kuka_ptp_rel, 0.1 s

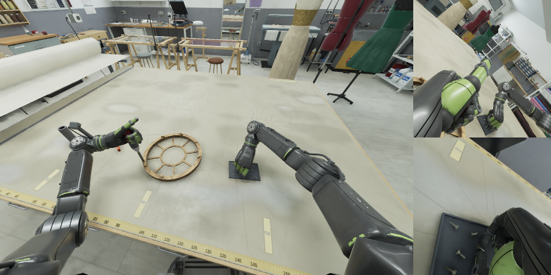R joints 59 22 -65 48 92 -107 -128, 466 -186 758, -6 2 -100, -89 46 6, 1, tips 18 36 105, 18 59 107, 7 44 74, -10 40 66, -21 39 60. L joints 28 31 8 68 114 -93 9, 481 261 974, -38 -92 -2, -92 38 -4, 0, tips 65 -95 79, 22 -35 69, 5 -34 69, -11 -33 69, -29 -46 76. Torso joints 393. Base. Head 0 45. Camera 104 1 1364, 70 0 -71, 0 -100 0

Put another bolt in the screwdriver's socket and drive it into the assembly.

R: GRIP(0.0)
R: SET_thumb({thumb_x 0.4, thumb_y 4.1, thumb_z -0.8})
R: SET_index({index_x 0.0, index_y -1.9, index_z -1.0})
R: SET_middle({middle_x 0.0, middle_y -0.1, middle_z -2.2})
R: SET_ring({ring_x 0.0, ring_y 0.0, ring_z -2.1})
R: SET_little({little_x -0.1, little_y 0.0, little_z -1.1})
